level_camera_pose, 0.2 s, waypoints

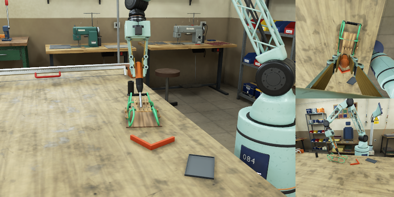R -40 317 1440, 5 95 -32, 99 0 14, 33. Base. Camera 547, 0 30 95, 100 -1 0
R490579610505595468599500514033 B500500500

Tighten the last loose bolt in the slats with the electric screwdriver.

R490579610505595469599500514000
